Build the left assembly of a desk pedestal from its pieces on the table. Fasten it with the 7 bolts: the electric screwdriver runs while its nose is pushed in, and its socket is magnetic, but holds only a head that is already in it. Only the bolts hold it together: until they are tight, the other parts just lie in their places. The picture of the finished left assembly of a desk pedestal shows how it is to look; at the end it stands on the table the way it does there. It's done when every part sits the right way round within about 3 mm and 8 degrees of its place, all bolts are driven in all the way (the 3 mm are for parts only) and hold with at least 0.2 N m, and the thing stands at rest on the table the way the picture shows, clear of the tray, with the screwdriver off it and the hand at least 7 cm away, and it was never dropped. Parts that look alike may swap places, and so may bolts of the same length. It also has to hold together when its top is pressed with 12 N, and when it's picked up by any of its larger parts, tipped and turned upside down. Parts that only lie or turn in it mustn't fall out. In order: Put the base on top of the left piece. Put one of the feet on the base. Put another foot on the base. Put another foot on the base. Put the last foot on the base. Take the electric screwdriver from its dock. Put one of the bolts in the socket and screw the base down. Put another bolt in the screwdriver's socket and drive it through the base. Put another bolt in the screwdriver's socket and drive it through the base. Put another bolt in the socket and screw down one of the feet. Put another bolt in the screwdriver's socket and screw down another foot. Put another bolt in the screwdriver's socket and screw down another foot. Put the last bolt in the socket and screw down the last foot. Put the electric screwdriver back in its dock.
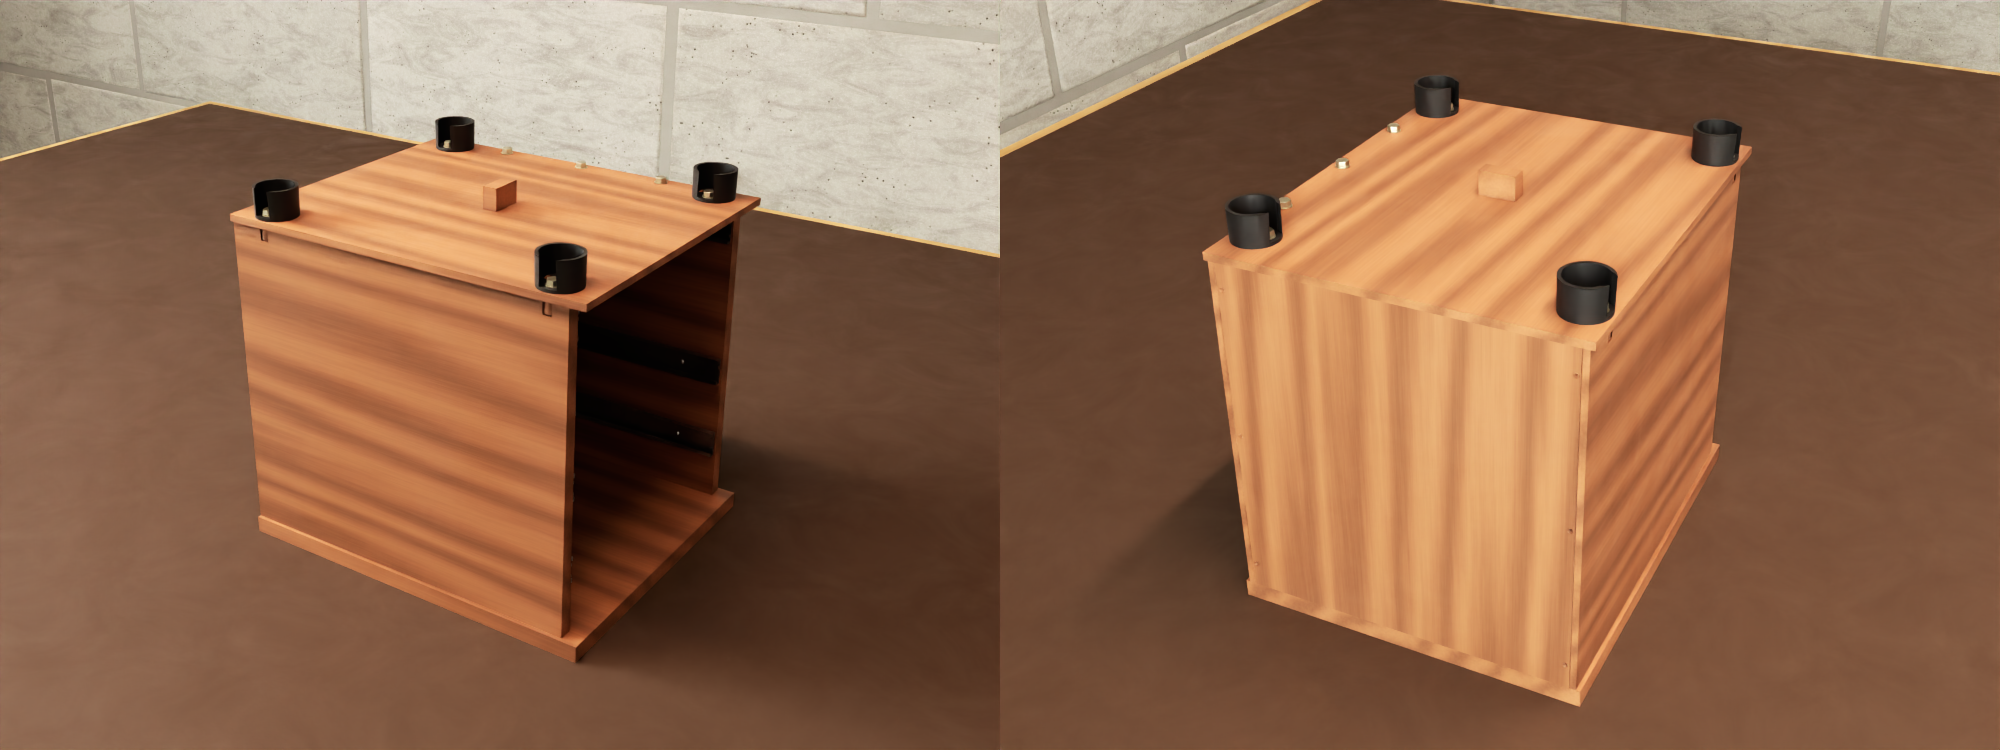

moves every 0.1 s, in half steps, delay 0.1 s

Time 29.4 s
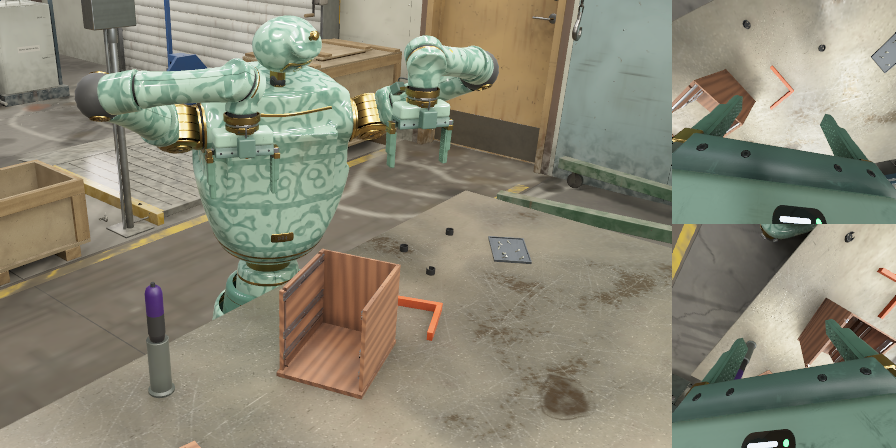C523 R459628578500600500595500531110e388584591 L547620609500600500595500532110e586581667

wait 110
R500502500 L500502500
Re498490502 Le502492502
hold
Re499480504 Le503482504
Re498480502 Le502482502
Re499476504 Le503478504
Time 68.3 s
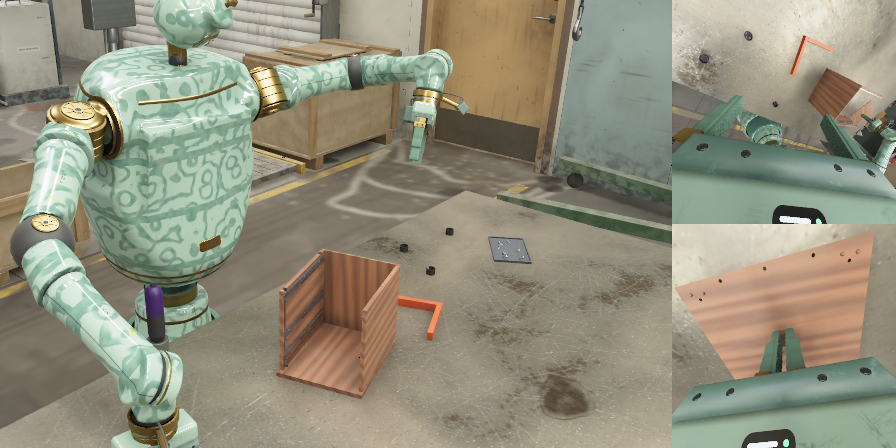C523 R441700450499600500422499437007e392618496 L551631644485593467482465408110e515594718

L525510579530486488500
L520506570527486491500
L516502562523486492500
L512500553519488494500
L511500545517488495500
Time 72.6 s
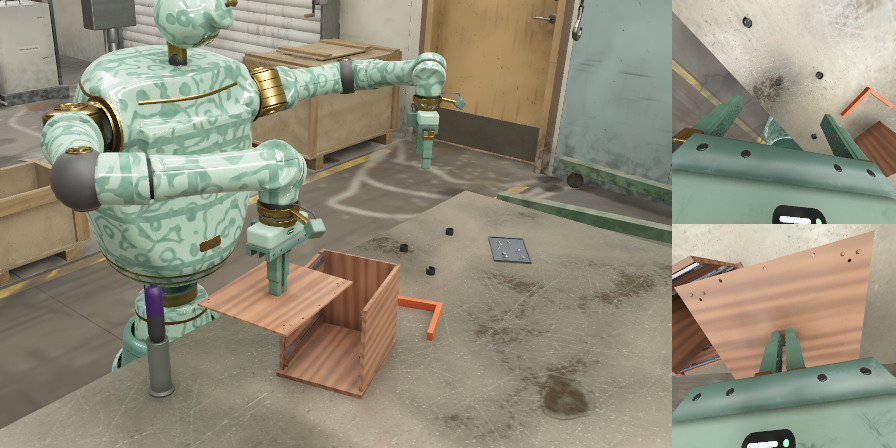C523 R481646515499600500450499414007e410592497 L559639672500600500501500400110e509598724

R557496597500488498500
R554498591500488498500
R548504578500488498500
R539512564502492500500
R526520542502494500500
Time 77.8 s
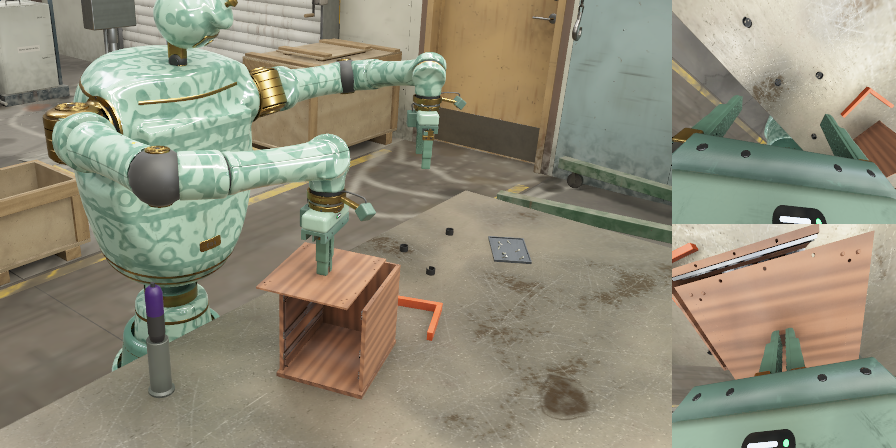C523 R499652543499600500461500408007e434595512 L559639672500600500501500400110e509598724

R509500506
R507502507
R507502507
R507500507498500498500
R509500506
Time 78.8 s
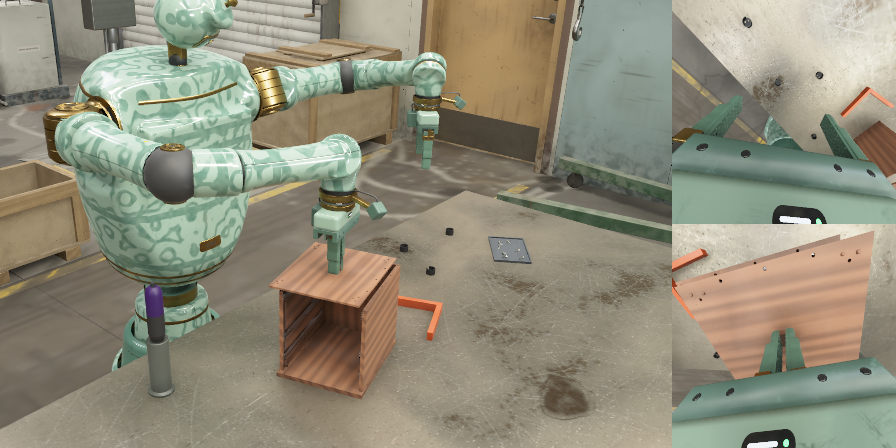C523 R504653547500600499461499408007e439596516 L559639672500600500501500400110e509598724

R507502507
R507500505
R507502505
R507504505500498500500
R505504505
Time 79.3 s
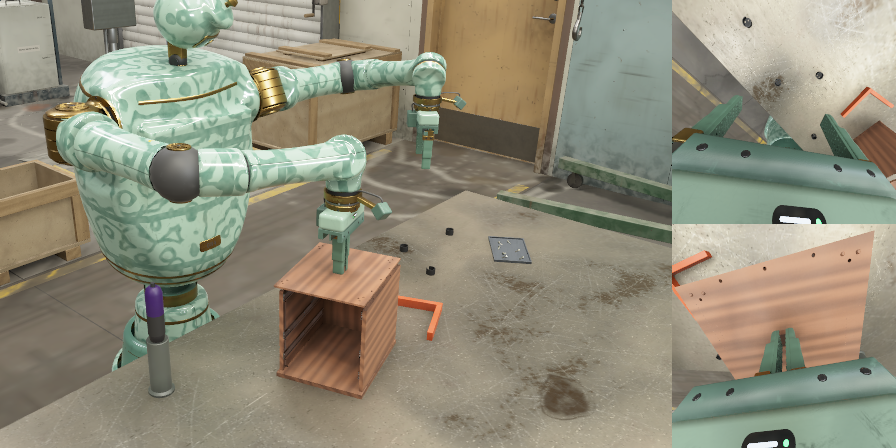C523 R506654548500600499461499408007e441596519 L559639672500600500501500400110e509598724

R502504502
hold
R498502498
R498500500
R500500502
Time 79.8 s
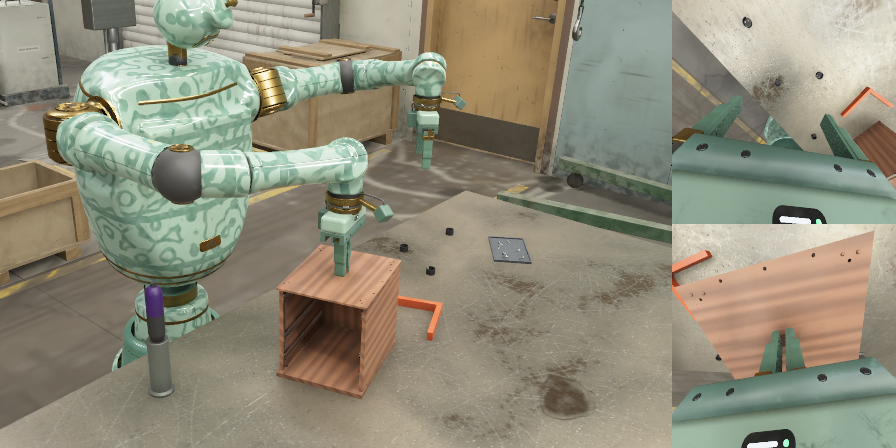C523 R507655548500600499462499408007e441597519 L559639672500600500501500400110e509598724

R500500502
R498500500
hold
R498500498
hold
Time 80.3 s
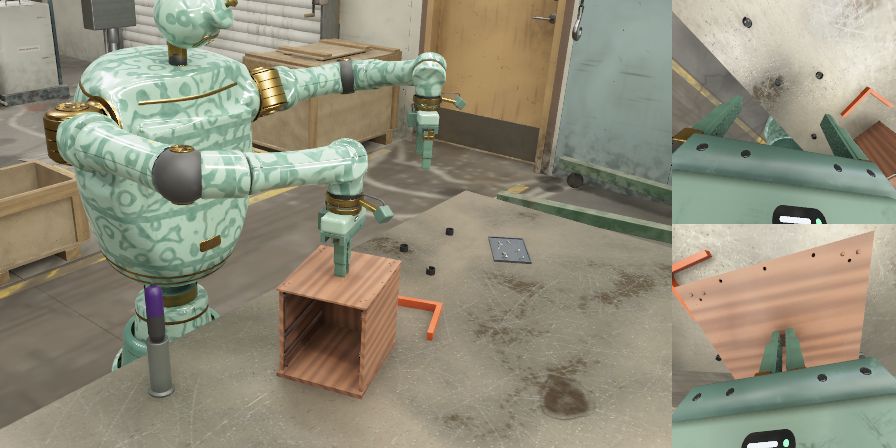C523 R507655548500600499462499408007e441597519 L559639672500600500501500400110e509598724

R500500498
R500500500
hold
R500502502
hold
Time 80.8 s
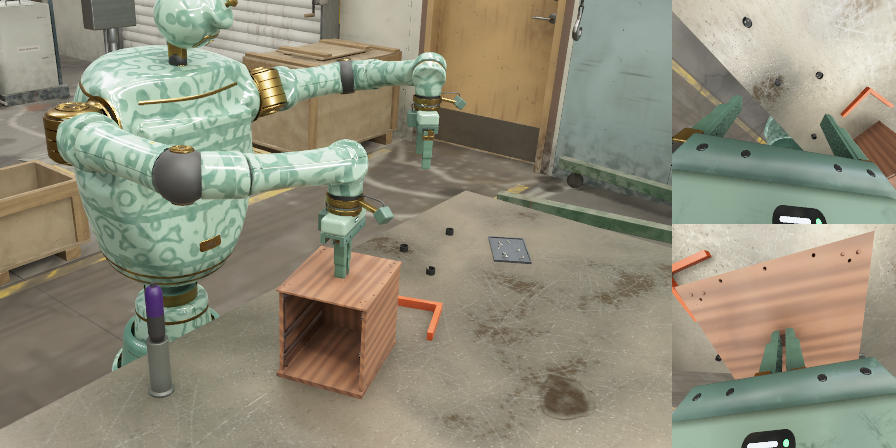C523 R507655548499600499462499408007e441597519 L559639672500600500501500400110e509598724

R498502500
hold
R498502500
R500502500500502500500
hold
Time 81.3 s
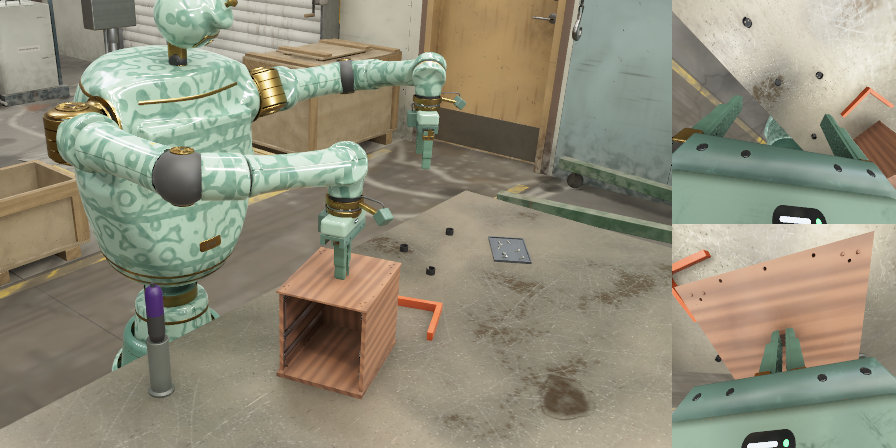C523 R507656548500600500462499408007e441598519 L559639672500600500501500400110e509598724

R498500502500500500500
R498502500
hold
R498504500
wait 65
R498504500500500500517 L500500500500500500497
R498502500 L502504502
R498500500 L505512507500500500491
R498496502 L514530520
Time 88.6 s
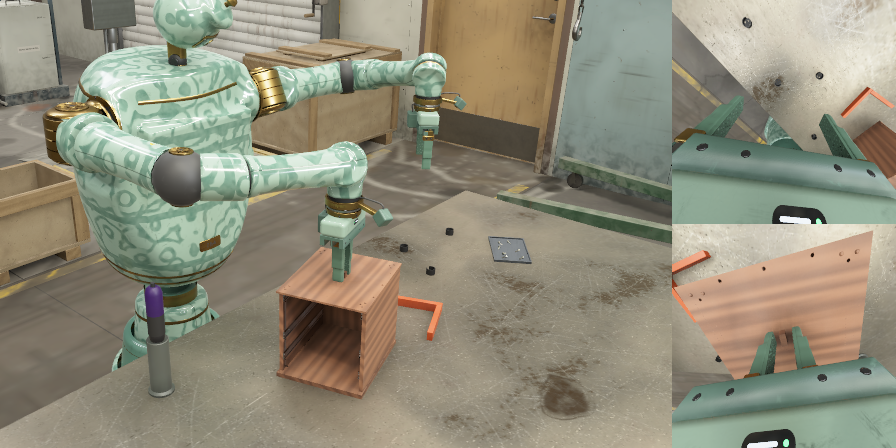C523 R507656548500600500461500408024e441598519 L559640672500600500501500400098e509598724

R498490502 L523550532500500500487
R498480500 L528566539
R493472497 L533576545500500500487
R480466490 L538584550
R462468483 L539584554500498498487
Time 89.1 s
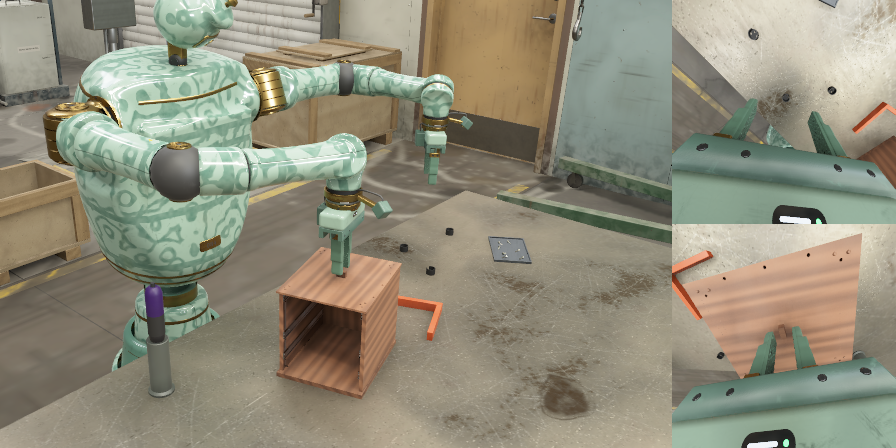C523 R506652548500600500461500408024e441596519 L566656681499600500501500400072e508600725

R439474471 L539584556
R417482461 L541584555500498498488
R406486455 L541584553
R399486454 L539582554500500498494
R398486457e406500447 L531574547
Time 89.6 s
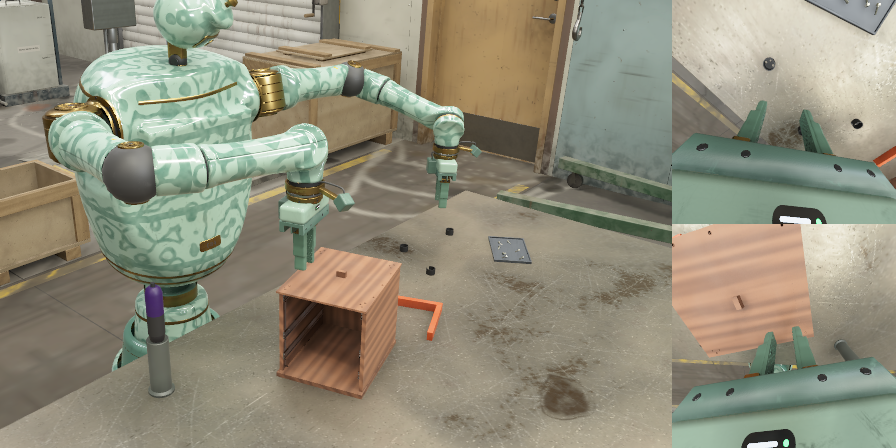C523 R487646539500600499461500408024e426592506 L577678695499600499503499400041e512599721

R396488459 L523564536
R396490457 L514546522
R398488457 L508526511
R397488455 L503512504
R399490454 L500504500500500498503
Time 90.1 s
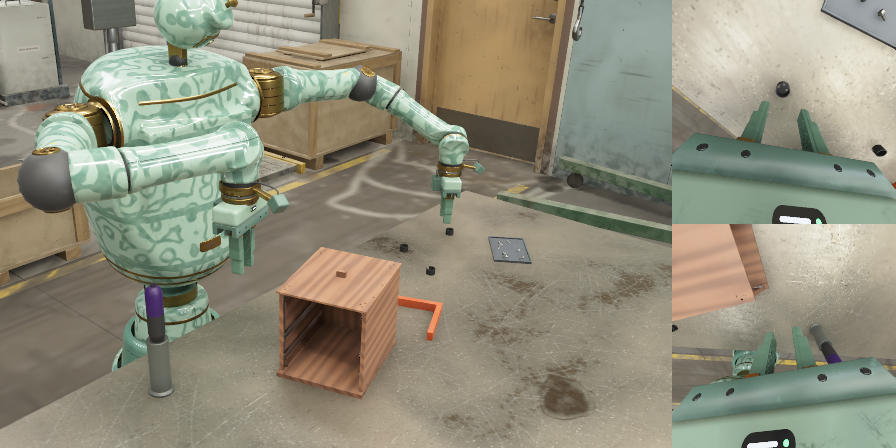C523 R461643528501600499461500408024e399591494 L582691702499600499503499400041e519601714

R397490455
R398490457 L498498500502500500496
R398488457
R400488458
R407488461
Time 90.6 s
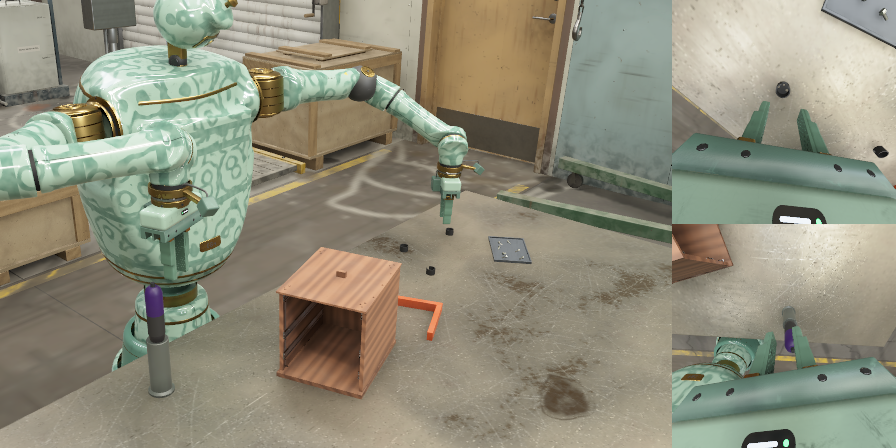C523 R434640516500600499461500408024e369591494 L582692702500600500503500400040e519601714

R418492465
R437494471
R458496482
R478498492
hold
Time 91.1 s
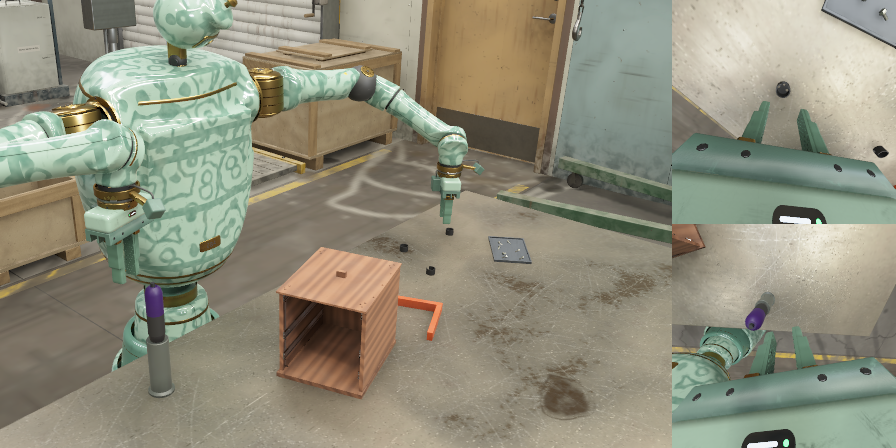C523 R417638509500600500461500408024e347593501 L582692702500600500503500400040e519601714

hold
hold
L500500500
hold
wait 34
L502502502
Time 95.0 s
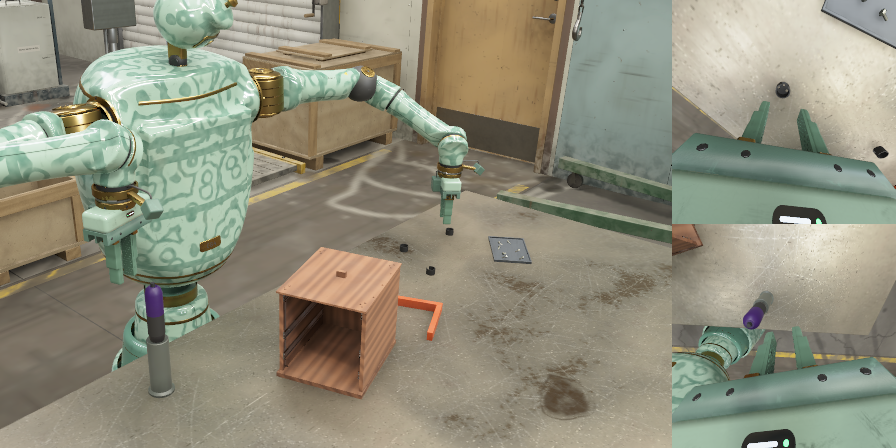C523 R417639509499600499461499408024e346593501 L582692702500600500503500400040e519601714

L507508503500504500500
L511520506500508500500
L518530507500510498500
L518536507500510498500
L513534506500510500500
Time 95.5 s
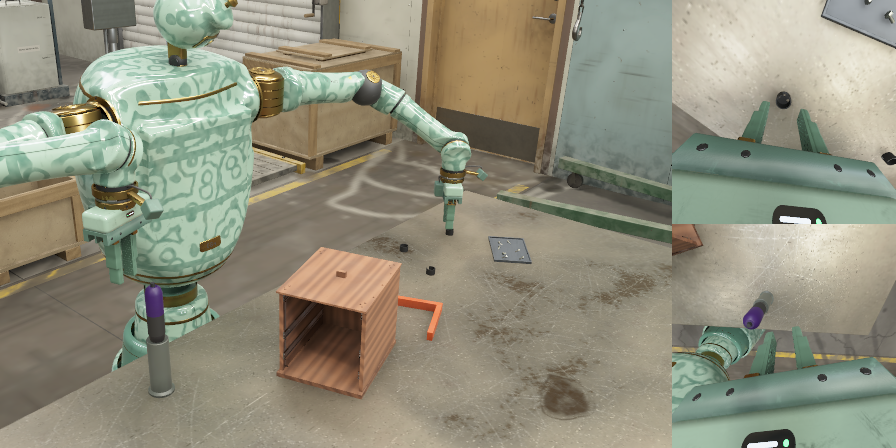C523 R417639509500600499461499408024e346593501 L585697703501600500497500400040e522602710

L507526503
L502514500
L500506498
hold
hold
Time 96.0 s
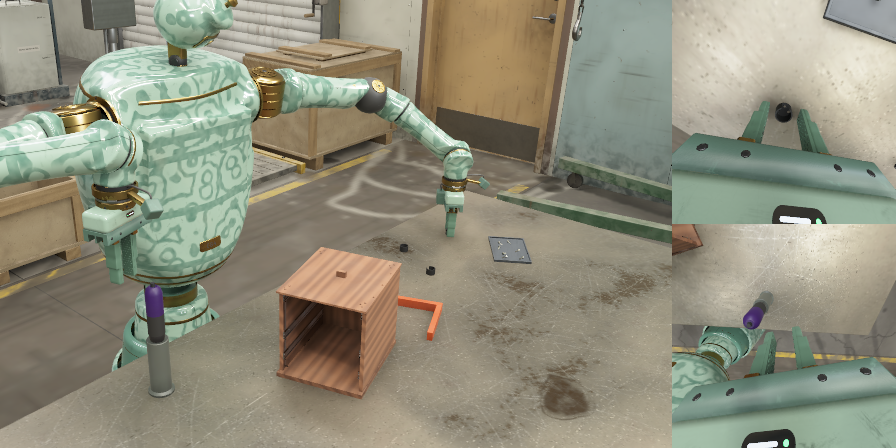C523 R417639509500600499461499408024e346593501 L586702703500600500494500400040e525606705

L500500500500500500460
hold
hold
hold
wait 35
L500494502
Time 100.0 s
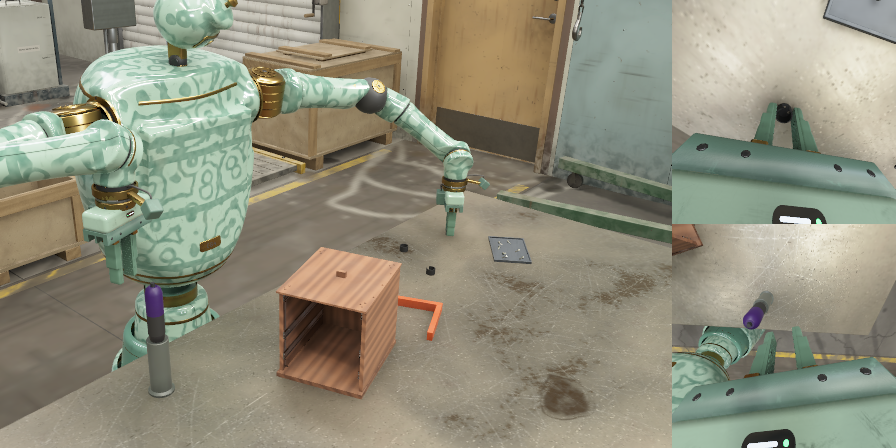C523 R417639509499600499461499408024e346593501 L586702703500600500494500400022e525606705

L500488500
L498478498500502500500
L495466493500506500500
L486456478500514500500
L474452462498524500500
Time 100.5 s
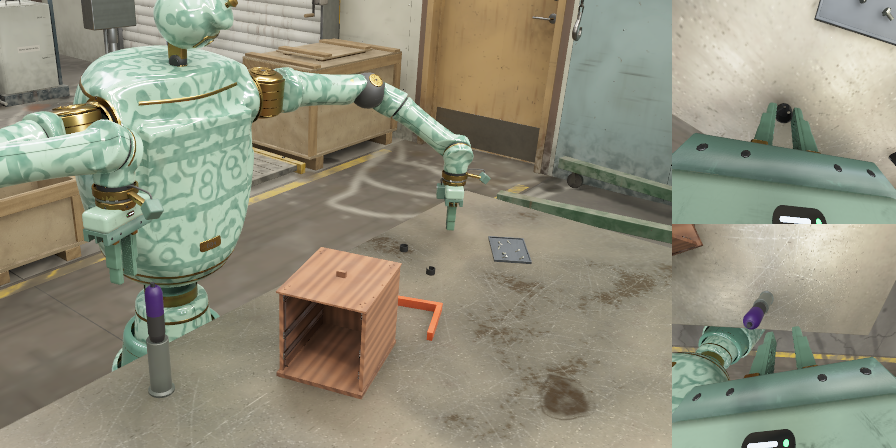C523 R417639509499600499461499408024e346593501 L585696702501600500490500400022e524604707

L465450446498536500500
L458450431500544502500
L452450422500548502500
L451448418500552502500
L451448416500554502500
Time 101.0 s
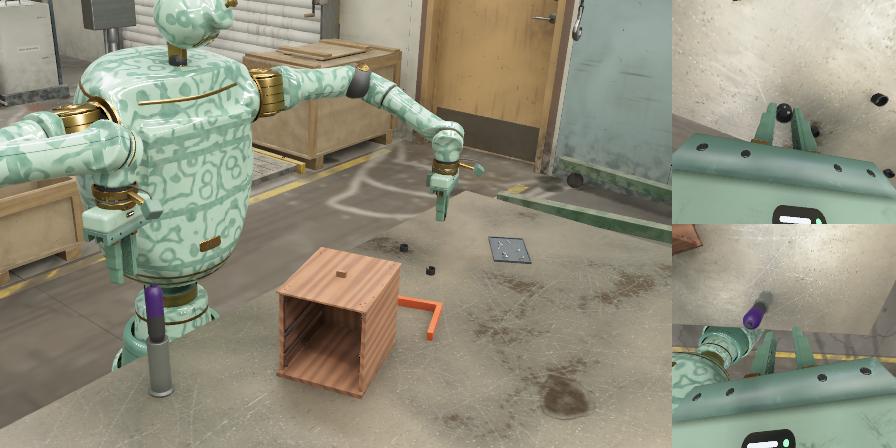C523 R417639509499600499461499408024e346593501 L575683685501600500455500411022e516600717

L451448416498552502500
L451448416498552502500
L451450416500554502500
L449450414500554502500
L447450415500552502500
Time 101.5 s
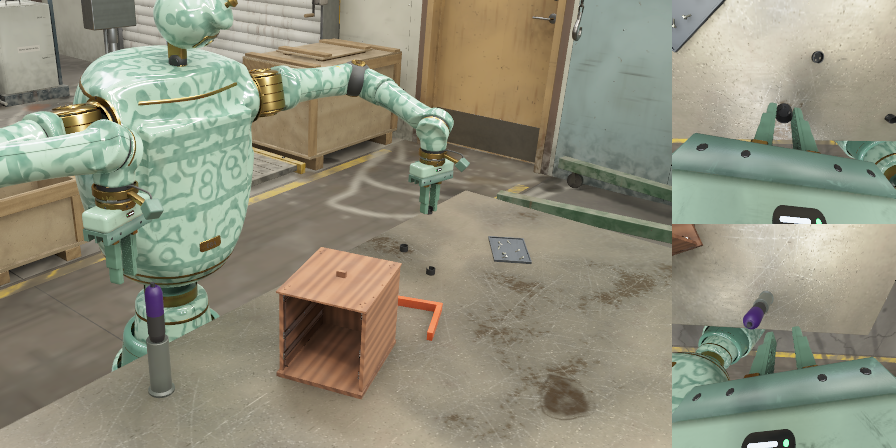C523 R417639509499600499461499408024e346593501 L563669663501600500418501442022e516598718

L445450417498552502500
L445450415498554502500e528478466
L447450417500554502500
L449448418500552502500
L452448420500552502500
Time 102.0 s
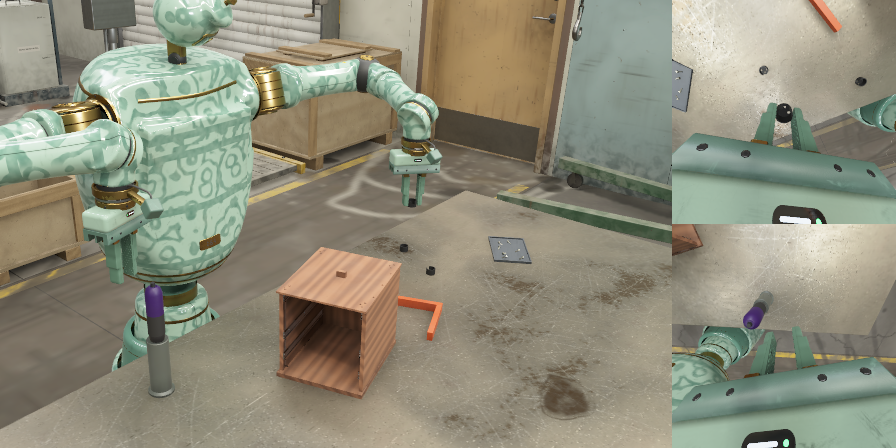C523 R417638509500600499461499408024e346592501 L549656641501600500401501487022e522594710

L452446420500552502500
L450452420500550502500e531464437
Re498502500 L452460422498548502500
L451474418498550502500e526468426
R500500500e500508500 L451488416500548500500
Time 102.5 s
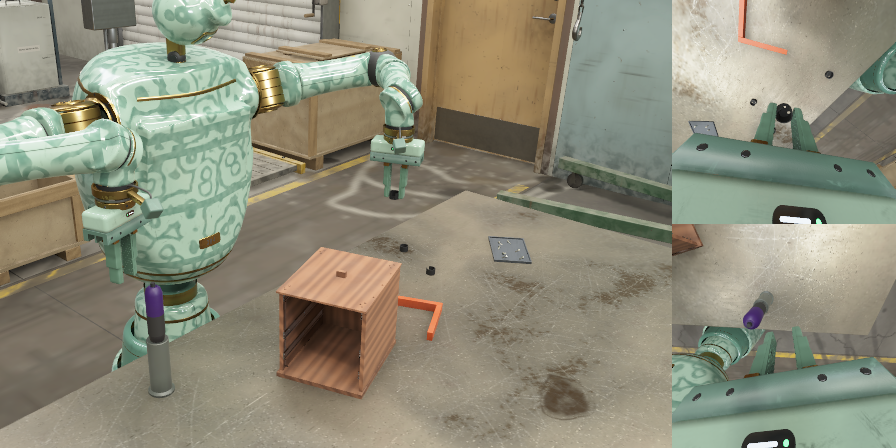C523 R417639509499600499461499408024e346592501 L536644620500600500405500533022e530586694

L448492410498550500500e521474410
L446502411498550502500
L448500410498550500500
L442506409498552500500
L442506409498552500500
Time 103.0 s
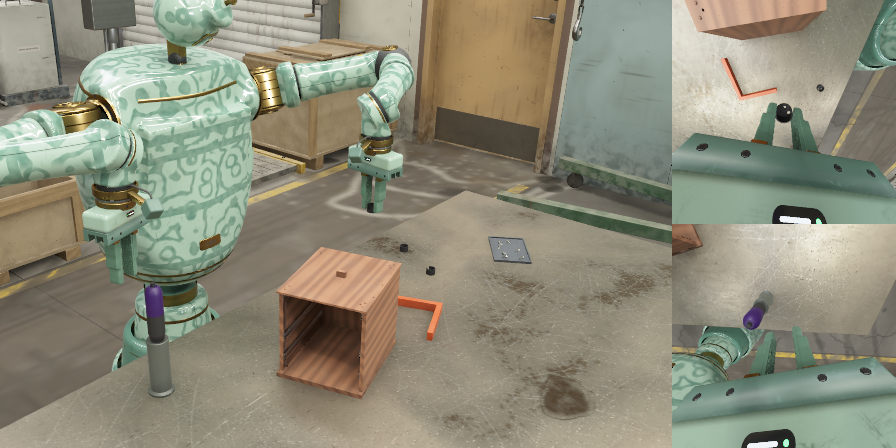C523 R417638508499600499461499408024e346593501 L522643597500600501430499572022e535580670

L441506407498552500500
L443502407498552500500
L445502407498552500500
L445502405498552500500
L443502403498552500500
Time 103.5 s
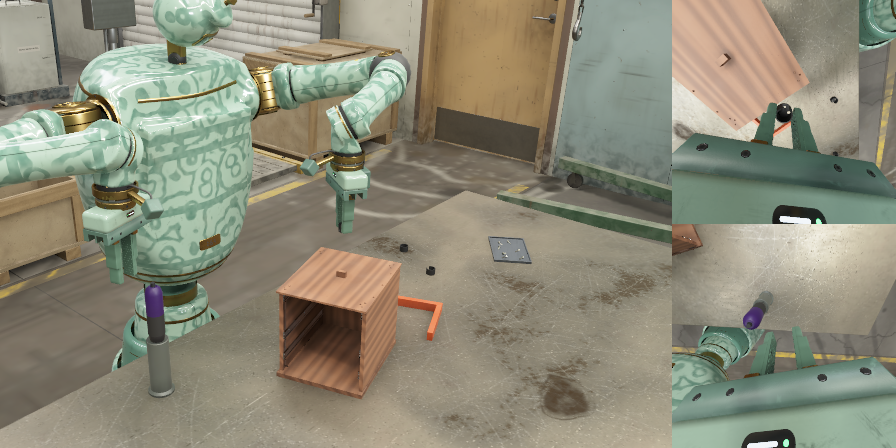C523 R417638508499600499461499408024e346593501 L507644572500600501471499596022e532579642

L443502403498552500500
L445506405498550500500
L446508409498550500500
L449510416498548500500
L460514432498540500500
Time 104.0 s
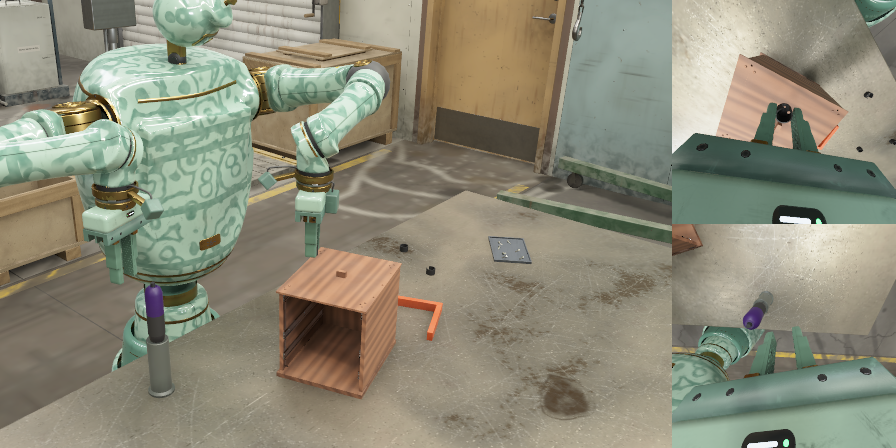C523 R417638508499600499461499408024e346593501 L492645548499600501518499598022e519579616

L471516446498530500500
L485516466498518500500
L495514485
L499510496498502498500
hold
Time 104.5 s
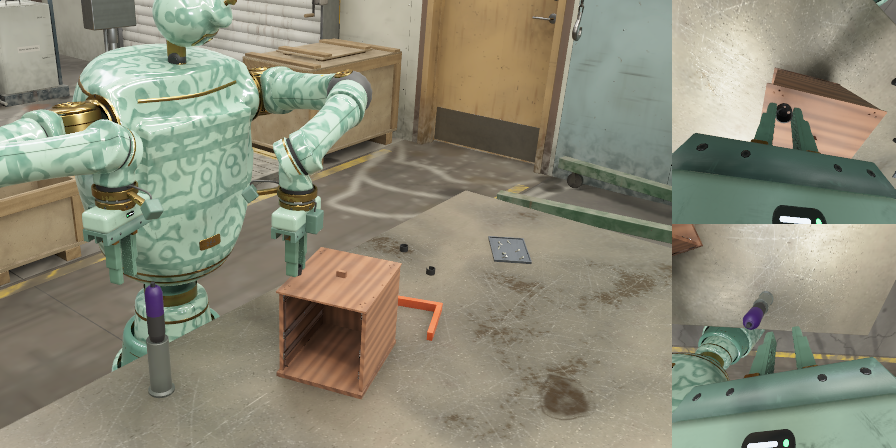C523 R417638508499600499461499408024e346593501 L486649538499600501537500593022e509582605

hold
hold
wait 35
L496500501
L494502499
L492504500
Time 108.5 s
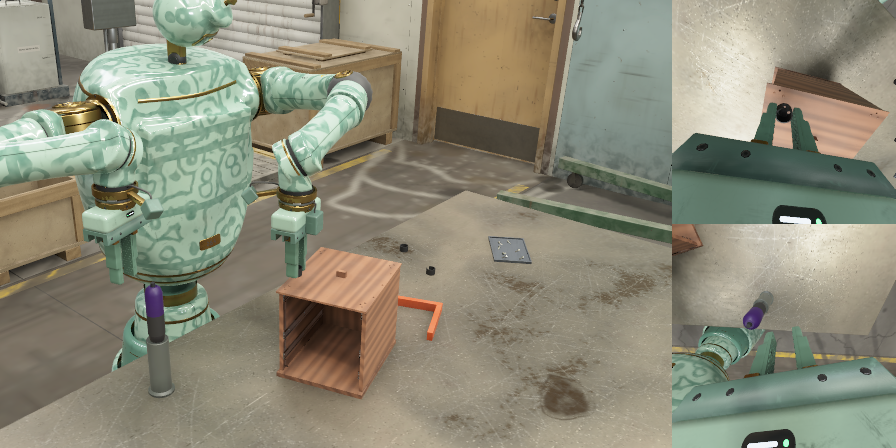C523 R417638508500600499461499408024e346593501 L486650538500600500537500593022e509583605

L491506498
L491506498
L491506498
L492506500
L492506500
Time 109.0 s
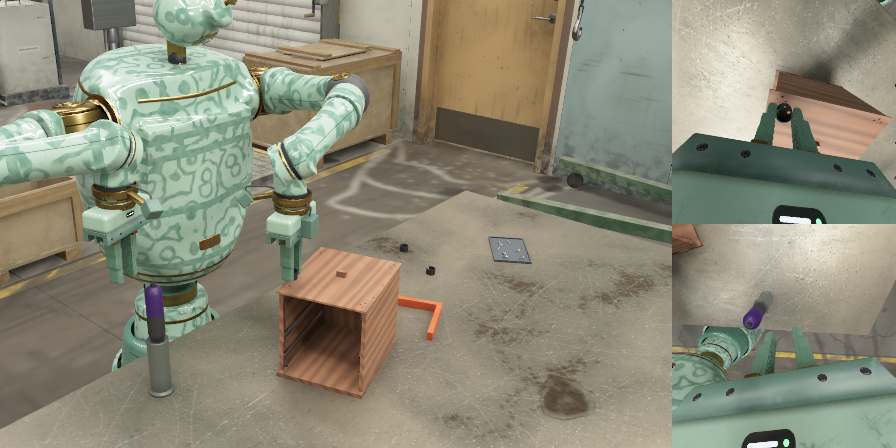C523 R417638508500600499461499408024e346593501 L484651537500600500537500593022e508584604

L491508498
L493508497
L494508499
L496506501
L500504502
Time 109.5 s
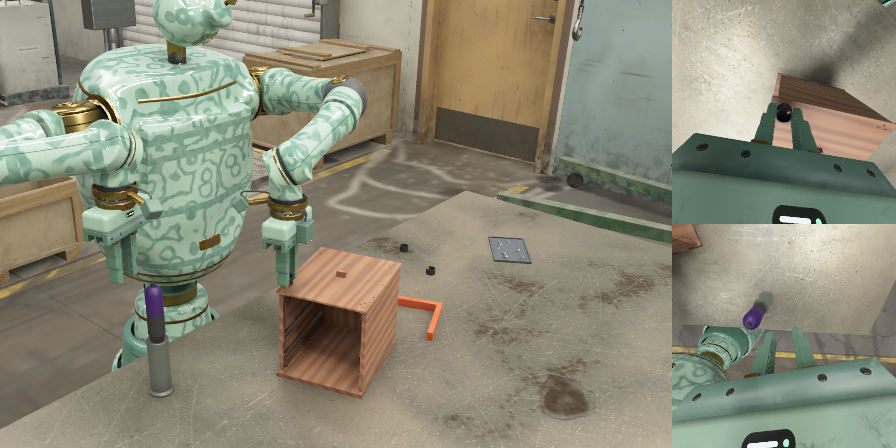C523 R417638508500600499461499408024e346593501 L482654536500600500537500593022e507585603

L500504502
L500504500
L500502500
L498502502
L498504502
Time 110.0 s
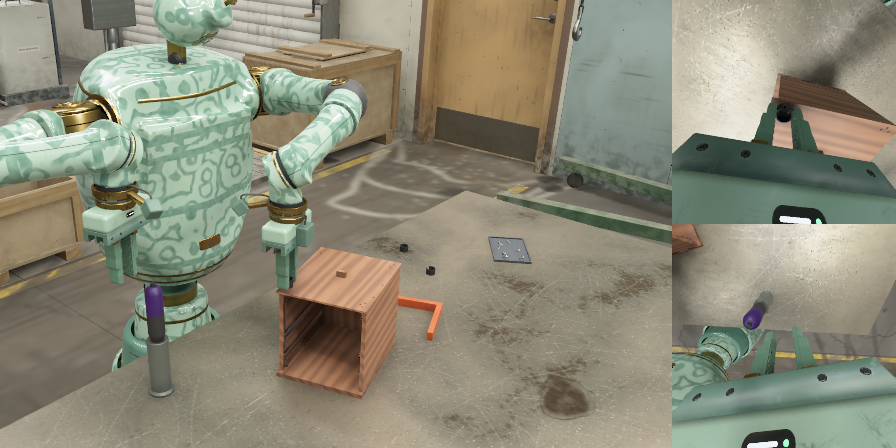C523 R417638508500600499461499408024e346593501 L482655536500600500537500593022e507586603

L500504502
L502504500
L500504500
hold
hold
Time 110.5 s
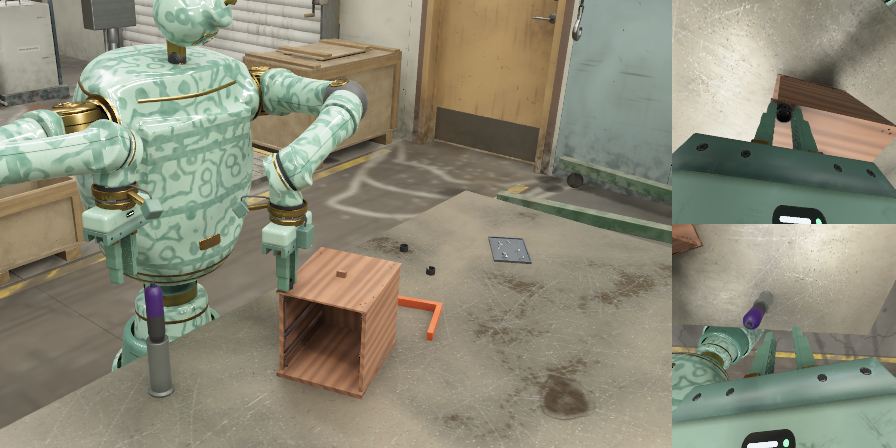C523 R417638508500600499461499408024e346593501 L482656536500600500537500593022e507587603

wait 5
L500502500500502502515
L500500500
L500496502500500500500
hold
hold
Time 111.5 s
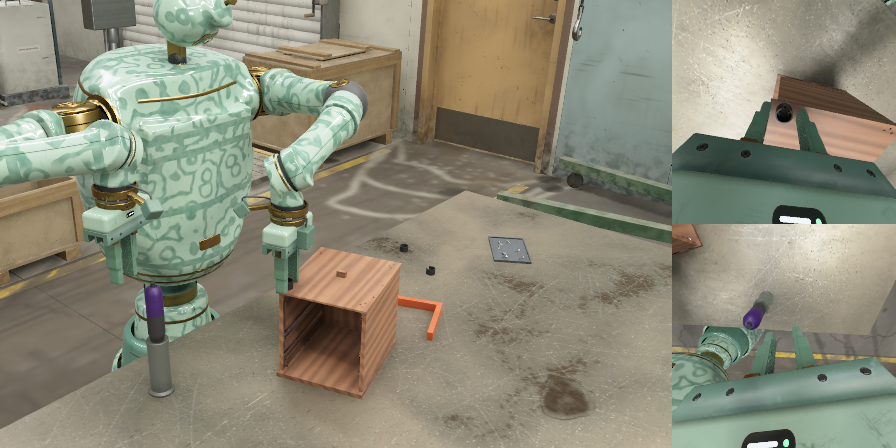C523 R417638508499600499461499408024e346593501 L482656536499600500538500593037e507587603

hold
hold
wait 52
L498494500
L498488500
L500480502
